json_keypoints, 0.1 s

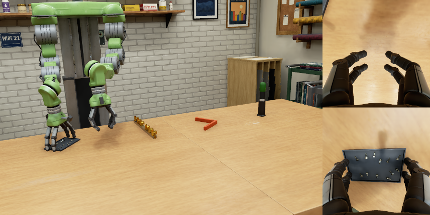R 517 -197 779, -6 7 -100, 75 -66 -9, 126, tips 19 -71 147, 18 72 146, -18 73 146, -18 -71 147. L 633 -9 857, 17 3 -99, -2 100 2, 42, tips 19 28 146, 18 -29 147, -18 -29 147, -18 29 147. Base. Camera 1857 -187 1242, -91 34 -25, 36 93 -5
{"right": {"points": [524.3, -205.8, 898.7, 462.1, -149.4, 786.1, 571.2, -245.5, 772.3], "thumb": [18.6, -70.8, 146.7], "index": [18.4, 71.6, 146.3], "middle": [-18.4, 72.6, 146.2], "ring": [-18.4, -71.5, 146.9]}, "left": {"points": [612.9, -12.6, 975.6, 632.5, 21.6, 858.1, 633.9, -40.1, 856.7], "thumb": [19.0, 28.5, 146.3], "index": [18.4, -29.3, 146.6], "middle": [-18.4, -28.9, 146.6], "ring": [-18.4, 28.6, 146.8]}, "base": [0.0, 0.0, 0.000]}

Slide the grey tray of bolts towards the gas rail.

{"right": {"points": [500.6, -186.0, 895.5, 442.1, -133.7, 784.1, 538.6, -218.3, 768.7], "thumb": [18.5, -70.9, 146.7], "index": [18.4, 57.2, 149.9], "middle": [-18.4, 57.1, 150.4], "ring": [-18.4, -71.4, 147.0]}, "left": {"points": [612.6, -12.2, 975.9, 632.3, 21.9, 858.4, 633.8, -40.1, 857.0], "thumb": [19.0, 28.5, 146.2], "index": [18.4, -29.4, 146.6], "middle": [-18.4, -28.4, 146.9], "ring": [-18.4, 28.9, 146.9]}}
